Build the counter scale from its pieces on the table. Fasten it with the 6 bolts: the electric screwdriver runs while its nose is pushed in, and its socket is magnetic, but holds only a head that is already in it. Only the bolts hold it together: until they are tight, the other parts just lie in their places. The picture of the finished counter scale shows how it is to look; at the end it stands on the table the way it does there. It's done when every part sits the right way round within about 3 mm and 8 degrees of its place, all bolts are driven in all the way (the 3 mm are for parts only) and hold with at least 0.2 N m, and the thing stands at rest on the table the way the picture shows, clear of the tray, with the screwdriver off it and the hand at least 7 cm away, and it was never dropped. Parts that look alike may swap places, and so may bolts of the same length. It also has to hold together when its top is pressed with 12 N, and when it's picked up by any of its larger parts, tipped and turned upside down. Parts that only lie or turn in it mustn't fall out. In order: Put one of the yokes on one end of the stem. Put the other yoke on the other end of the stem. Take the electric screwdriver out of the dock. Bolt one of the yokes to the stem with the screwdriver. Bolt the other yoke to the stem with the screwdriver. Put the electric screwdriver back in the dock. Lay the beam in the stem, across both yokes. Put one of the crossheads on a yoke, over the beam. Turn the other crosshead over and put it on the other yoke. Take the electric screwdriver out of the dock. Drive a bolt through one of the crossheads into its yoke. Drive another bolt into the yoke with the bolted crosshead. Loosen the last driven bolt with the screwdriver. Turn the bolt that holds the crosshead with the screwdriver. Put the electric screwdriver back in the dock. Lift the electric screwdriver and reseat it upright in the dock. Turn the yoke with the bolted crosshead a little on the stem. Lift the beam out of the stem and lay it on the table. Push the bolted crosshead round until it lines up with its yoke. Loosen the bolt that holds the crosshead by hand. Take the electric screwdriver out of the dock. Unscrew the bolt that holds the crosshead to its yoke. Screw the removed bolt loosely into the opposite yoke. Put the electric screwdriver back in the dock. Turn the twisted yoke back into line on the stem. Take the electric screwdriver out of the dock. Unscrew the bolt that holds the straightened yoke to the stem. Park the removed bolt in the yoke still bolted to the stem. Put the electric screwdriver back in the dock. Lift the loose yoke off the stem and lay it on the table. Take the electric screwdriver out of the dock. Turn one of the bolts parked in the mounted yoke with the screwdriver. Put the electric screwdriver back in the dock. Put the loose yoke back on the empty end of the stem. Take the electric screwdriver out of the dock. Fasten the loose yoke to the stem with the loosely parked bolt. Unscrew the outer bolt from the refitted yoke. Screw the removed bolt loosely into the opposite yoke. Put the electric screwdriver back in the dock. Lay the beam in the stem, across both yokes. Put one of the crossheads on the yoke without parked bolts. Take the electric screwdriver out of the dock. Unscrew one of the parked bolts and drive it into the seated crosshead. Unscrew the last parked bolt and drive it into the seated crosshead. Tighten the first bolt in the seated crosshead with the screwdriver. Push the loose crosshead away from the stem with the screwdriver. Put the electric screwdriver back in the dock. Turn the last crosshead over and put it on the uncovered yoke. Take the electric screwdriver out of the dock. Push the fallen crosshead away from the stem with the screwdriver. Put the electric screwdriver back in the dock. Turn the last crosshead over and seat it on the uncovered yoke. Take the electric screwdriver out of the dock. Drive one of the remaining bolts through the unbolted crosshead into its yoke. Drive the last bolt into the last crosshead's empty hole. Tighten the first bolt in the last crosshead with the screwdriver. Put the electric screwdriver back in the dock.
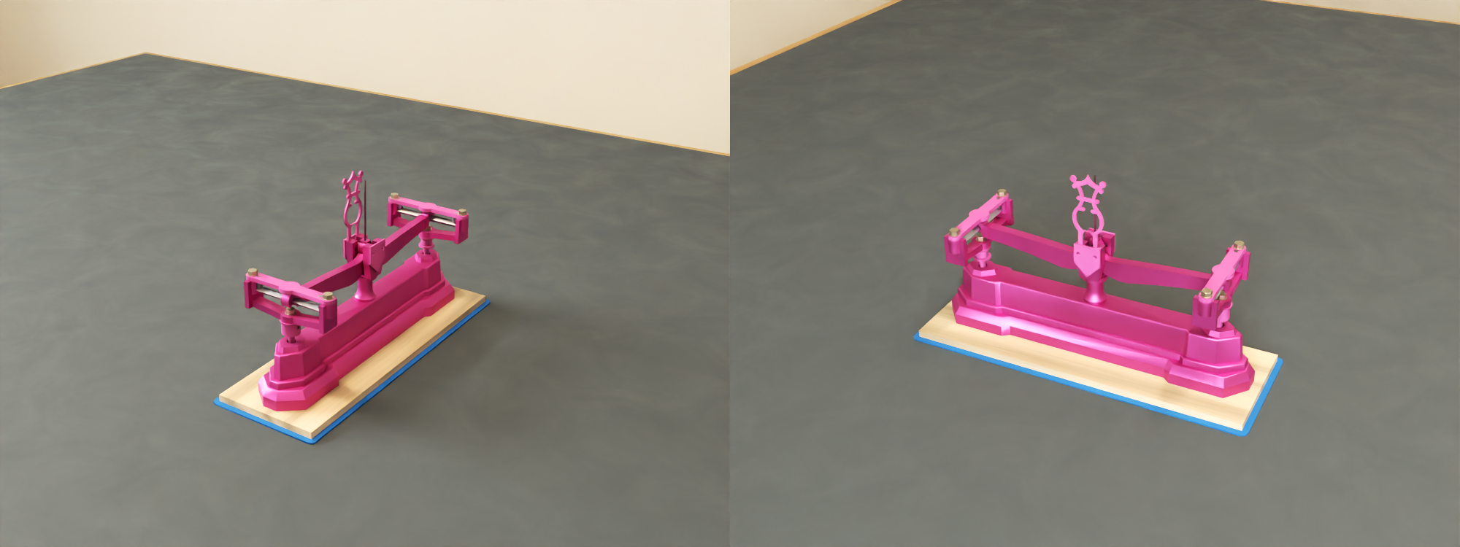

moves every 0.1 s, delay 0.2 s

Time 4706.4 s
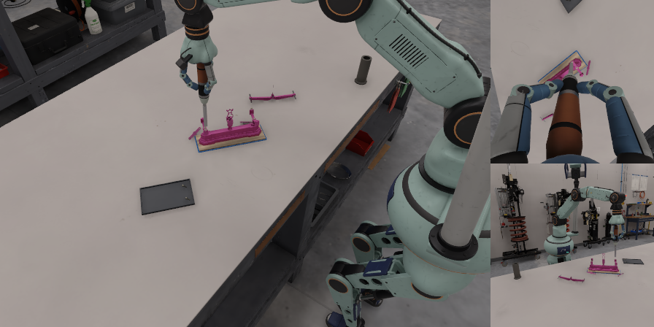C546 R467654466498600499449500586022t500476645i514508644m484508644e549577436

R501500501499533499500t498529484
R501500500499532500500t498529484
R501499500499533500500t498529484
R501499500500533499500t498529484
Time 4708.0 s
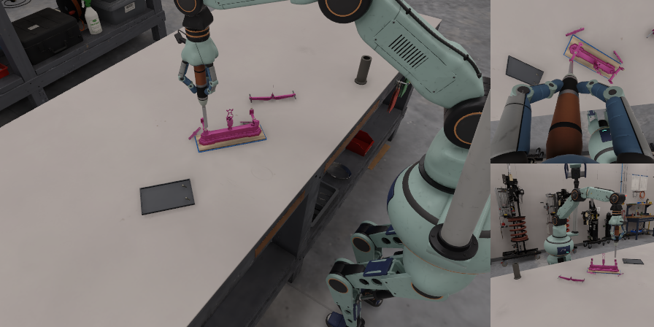C546 R468655465500600498598500520022t500476645i514508644m485508644e549577436

R500499500500505500500t498529484
Rt498529484
Rt498529484
Rt498529484
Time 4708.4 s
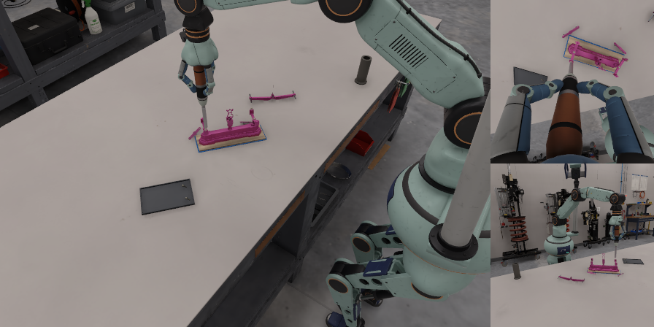C546 R468655465500600498600500506022t500476645i514508644m485508644e549577436

Rt498529484
Rt498529484
Rt498529484
Rt498529484
Rt498529484
Rt498529484
Rt498529484
Rt498529484
Rt498529484
Rt498529484
Rt498529484
Rt498529484
Rt498529484
Rt498529484
Rt498529484
Rt498529484
Rt498529484
Rt498529484
Rt498529484
Rt498529484
Rt498529484
Rt498529484
Rt498529484
Rt498529484m530476471
Rt498529484
Rt498529484
Rt498529484
Rt498529484
Rt498529484
Rt498529484
Rt498529484
Rt498529484
Rt498529484
Rt498529484
Rt498529484
Rt498529484
Rt498529484
Rt498529484
Rt498529484
Rt498529484
Rt498529484
R500500500t498529484
R500501500t498529484
R500502500t498529484
R499503500t498529484
R499504500t498528484
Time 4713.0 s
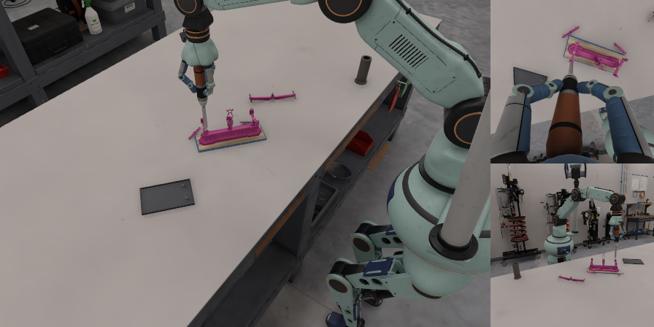C546 R468655465500600498600500506022t500476645i514508644m485508644e548578436

R500504500t498528484
R501504500t498529484
R501503500t498529484m530475471
R500499500t498528485
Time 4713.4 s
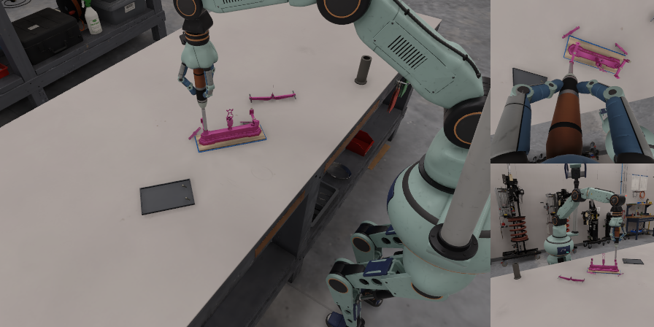C546 R468657465500600498600500506022t500476645i514508644m485508644e548578437

Rt498527486
Rt498528485m530476471
Rt498529484
Rt498529484
